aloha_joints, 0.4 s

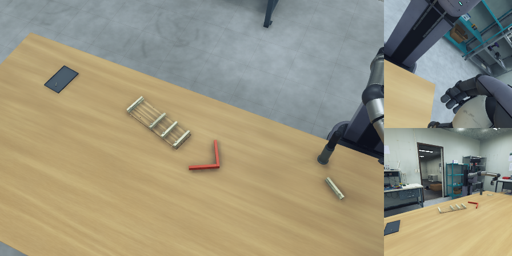R joints 107 9 64 57 -29 -96 -113, 478 35 154, 0 -1 -100, -90 43 0, 31, tips 12 17 104, 17 61 105, 4 61 105, -10 62 102. Torso joints 680. Base. Camera 1419 -367 1552, -47 -25 -85, -45 89 -1
[1.871, 0.149, 1.113, 0.999, -0.502, -1.669, -1.977, 0.38, 0.012, 0.017, 0.104, 0.017, 0.061, 0.105, 0.004, 0.061, 0.105, -0.010, 0.062, 0.102, 0.680, 0.000, 0.000, 0.000]

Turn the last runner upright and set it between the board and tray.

[1.869, 0.153, 1.115, 0.999, -0.499, -1.669, -1.981, 0.38, 0.012, 0.017, 0.104, 0.017, 0.061, 0.105, 0.004, 0.061, 0.105, -0.010, 0.061, 0.102, 0.680, 0.037, -0.081, 0.000]
